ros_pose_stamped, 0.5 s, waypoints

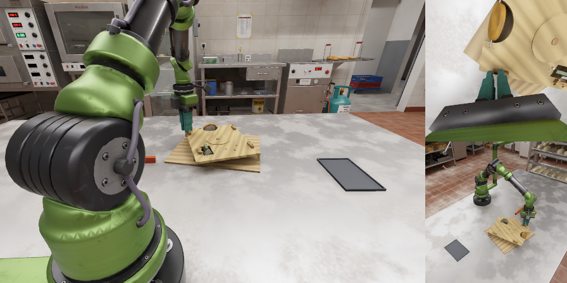R 497 -47 58, 0 0 -100, -79 -62 0, 11. Camera -174 -122 314, 90 -2 -43, -3 -100 -1
pose: {position: {x: 0.4966, y: -0.0468, z: 0.0579}, orientation: {x: 0.899, y: -0.439, z: 0.003, w: 0.000}}
gripper: {position: 0.0113}

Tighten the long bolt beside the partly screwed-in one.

pose: {position: {x: 0.4963, y: -0.0459, z: 0.0582}, orientation: {x: 0.898, y: -0.439, z: 0.003, w: 0.000}}
gripper: {position: 0.0039}
